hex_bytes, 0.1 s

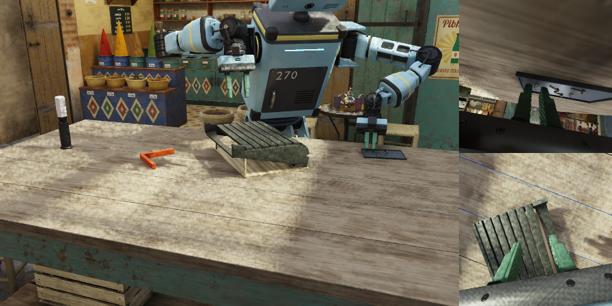R 26 243 1329, 6 97 -25, -97 0 -25, 44. L 524 477 1481, -22 64 -73, 96 0 -29, 13. Base. Camera 498, 0 32 95, 100 1 0

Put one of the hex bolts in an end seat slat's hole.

800800800800800800987800800800800800800E14800800800
